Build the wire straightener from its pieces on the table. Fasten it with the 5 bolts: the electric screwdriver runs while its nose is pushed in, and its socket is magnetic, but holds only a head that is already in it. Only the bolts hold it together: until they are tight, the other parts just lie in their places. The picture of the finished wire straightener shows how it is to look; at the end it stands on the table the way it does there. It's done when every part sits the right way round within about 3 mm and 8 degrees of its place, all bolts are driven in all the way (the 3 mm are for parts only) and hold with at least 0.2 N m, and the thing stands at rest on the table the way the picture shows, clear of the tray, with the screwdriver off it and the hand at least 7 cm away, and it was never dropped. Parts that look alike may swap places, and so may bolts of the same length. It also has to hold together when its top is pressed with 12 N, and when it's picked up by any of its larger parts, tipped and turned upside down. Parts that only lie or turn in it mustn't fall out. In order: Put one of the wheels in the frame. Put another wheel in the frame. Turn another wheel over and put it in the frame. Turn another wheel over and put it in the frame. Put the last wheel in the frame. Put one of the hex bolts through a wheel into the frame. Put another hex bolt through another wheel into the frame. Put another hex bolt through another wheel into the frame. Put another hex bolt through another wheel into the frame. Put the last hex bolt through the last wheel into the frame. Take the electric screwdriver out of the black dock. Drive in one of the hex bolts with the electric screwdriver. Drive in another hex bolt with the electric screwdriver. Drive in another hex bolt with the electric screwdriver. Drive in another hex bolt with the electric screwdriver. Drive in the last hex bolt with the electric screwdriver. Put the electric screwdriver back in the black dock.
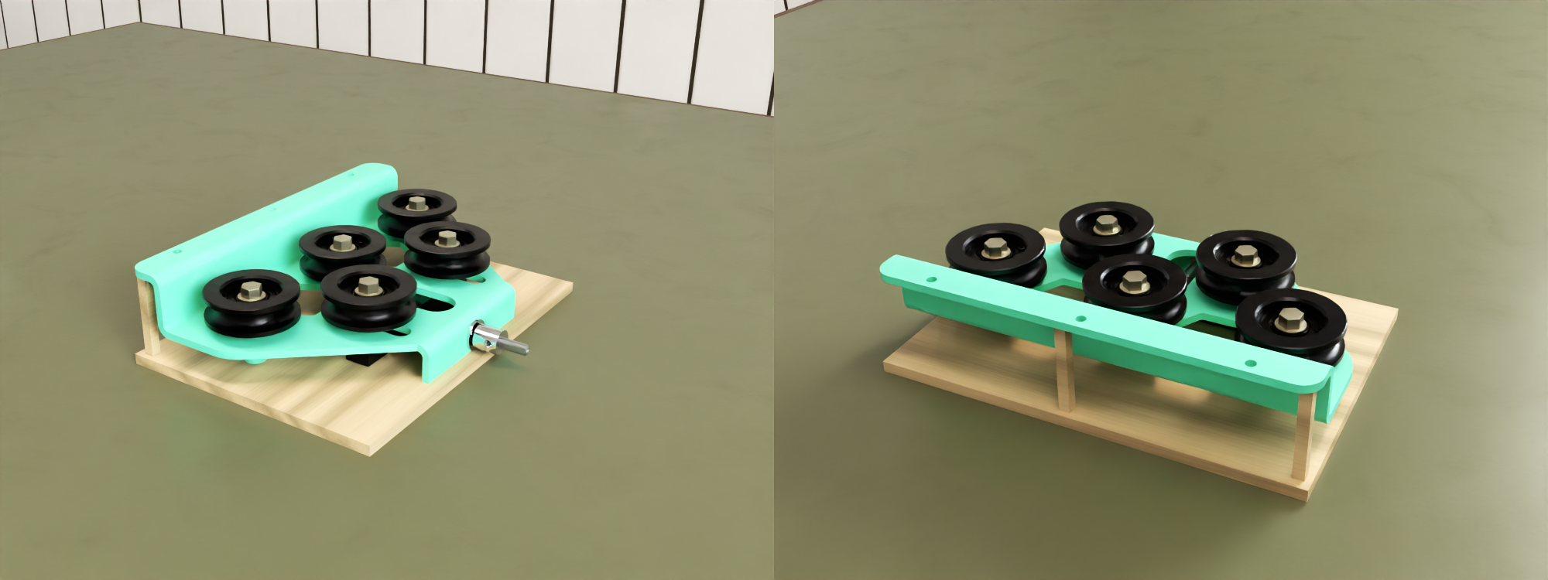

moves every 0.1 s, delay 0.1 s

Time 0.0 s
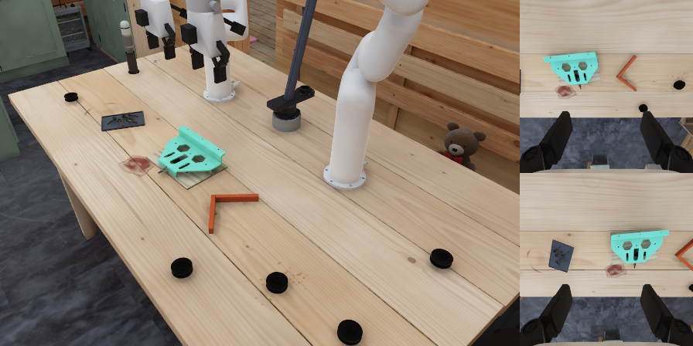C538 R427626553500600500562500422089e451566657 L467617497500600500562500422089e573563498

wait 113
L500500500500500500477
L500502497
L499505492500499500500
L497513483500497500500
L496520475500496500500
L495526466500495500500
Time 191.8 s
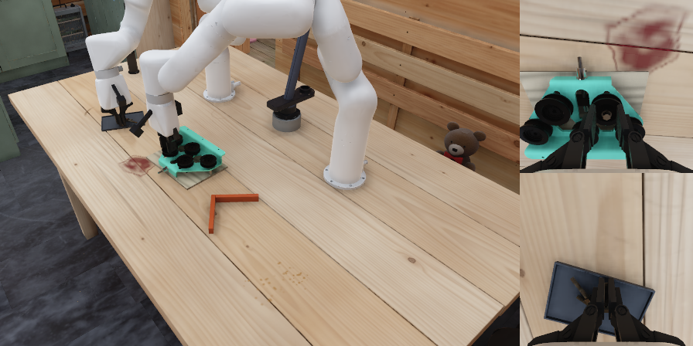C538 R378698575513597481416501446005e441567613 L429687524501600501431500572027e518575503

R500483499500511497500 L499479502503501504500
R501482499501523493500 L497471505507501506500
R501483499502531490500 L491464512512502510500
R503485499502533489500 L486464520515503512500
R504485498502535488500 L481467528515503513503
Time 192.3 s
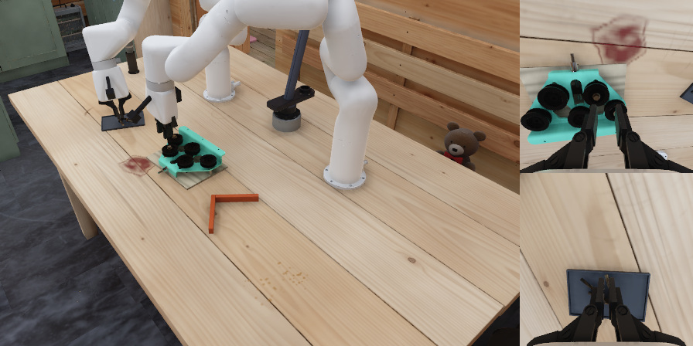C538 R378690575516596478403511477006e444564619 L426674527490599513434484573024e526571502

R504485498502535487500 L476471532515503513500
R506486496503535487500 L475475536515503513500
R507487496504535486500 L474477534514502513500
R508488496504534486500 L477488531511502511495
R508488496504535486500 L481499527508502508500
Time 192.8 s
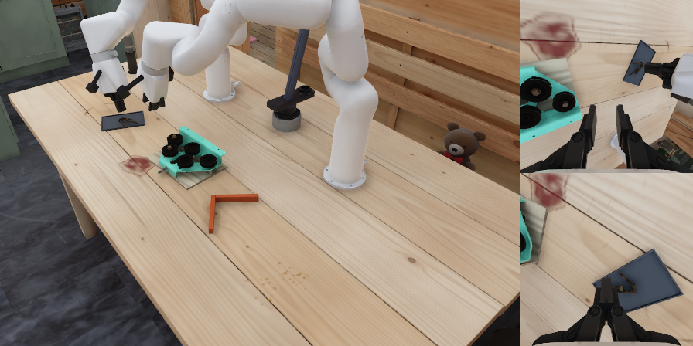C538 R381683573522593471414532539000e446563625 L414660544470588538444452568027e528569501

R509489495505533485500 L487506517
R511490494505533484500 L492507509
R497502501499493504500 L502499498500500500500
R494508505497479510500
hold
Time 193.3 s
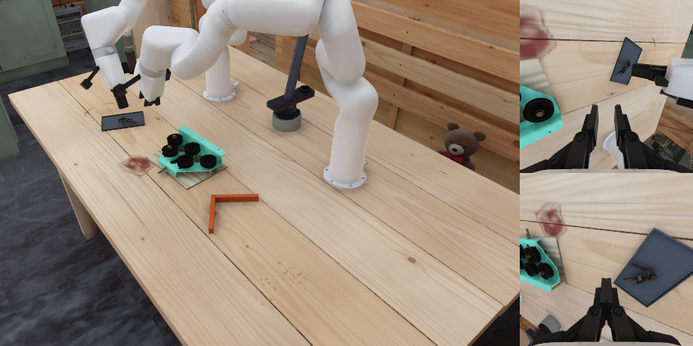C538 R383680572523592469431538561000e448562629 L410661549467584542448446566022e523572500

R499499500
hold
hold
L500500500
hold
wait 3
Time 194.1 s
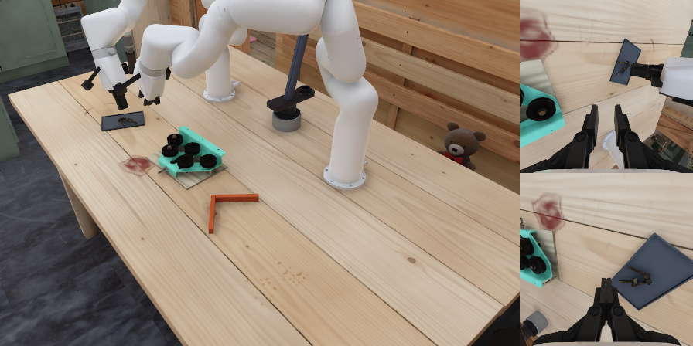C538 R383680572523592469429538560000e447563628 L411661549467584542448446566022e524571500

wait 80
R500500500500500500516
R501500500501503499500
R501499502503508498500
R503499503507515496500
R504499505511523493500
R507499505513528492500
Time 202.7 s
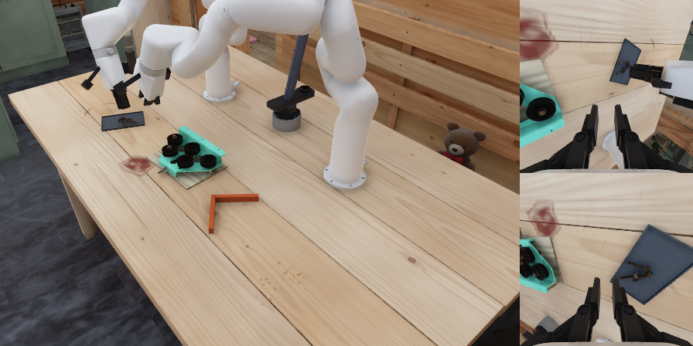C538 R383680573522593470438537569017e448562629 L411661549467584542448446566022e524571500

R506498507514531493500
R506499506515531494500
R506500506515532494500
R505500505514532495500
R504501505514532495500
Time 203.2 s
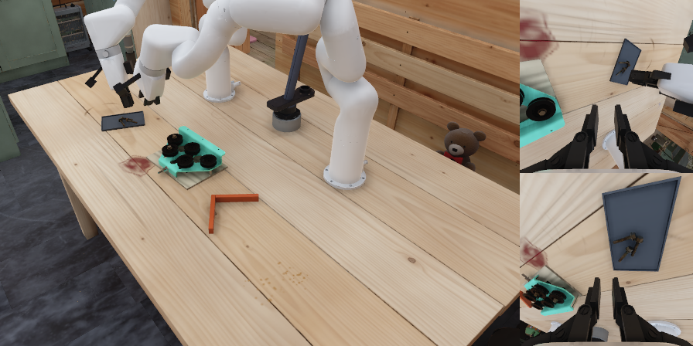C538 R387680577521596483495518598016e450562632 L411661549467584542448446566022e524572500

R505505505513529496500
R506509506510524498500
R505512505507516499500
R502512503
R501510501
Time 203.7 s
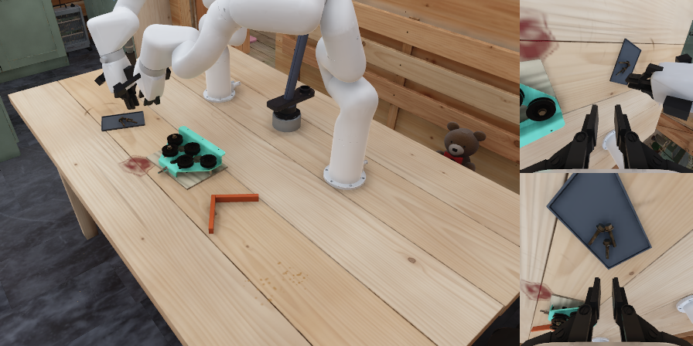C538 R389683579521597492536500593016e450562631 L411661549467584542448446566022e524571500

R501505501500500500500
hold
hold
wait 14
R500501500500500500495
R499506500
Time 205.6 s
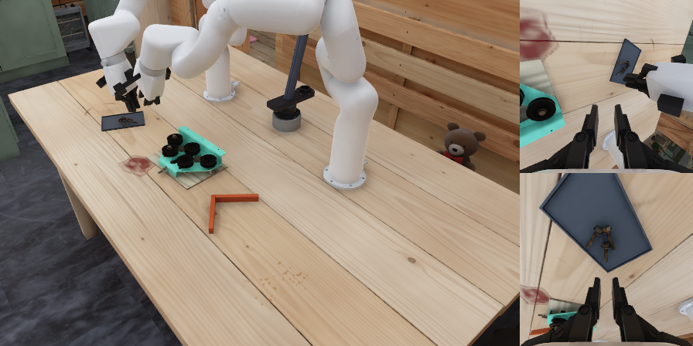C538 R389685579521597492536500593016e449562629 L411661549467584542448446566022e524571500

R498513500
R498521501500501499505
R497523501
R499522501
R500516500500500501500
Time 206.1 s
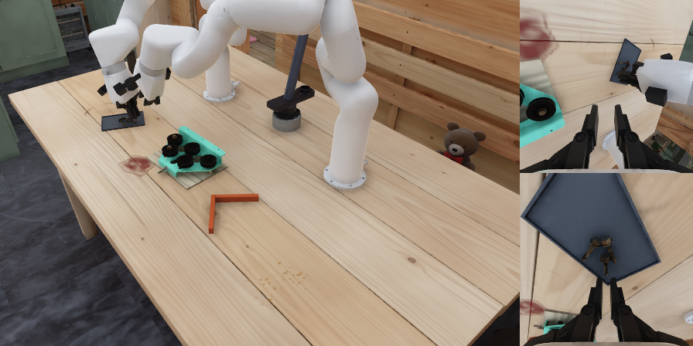C538 R388694580522597492536500593010e445564622 L411661549467584542448446566022e524571500

R501511500
R500507500
hold
hold
R500500500
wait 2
